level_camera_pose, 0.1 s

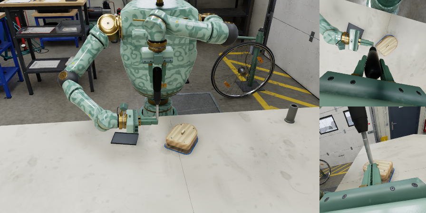R -17 640 907, 99 8 11, 11 0 -99, 2. L -8 441 906, 0 100 0, 99 0 11, 35. Camera 756, 0 53 85, 100 0 0
R496660477599508511511500401002 L498610476500600500599500511035

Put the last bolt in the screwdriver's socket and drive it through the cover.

R496659477599507511511500401003 L498610476500600500599500511025
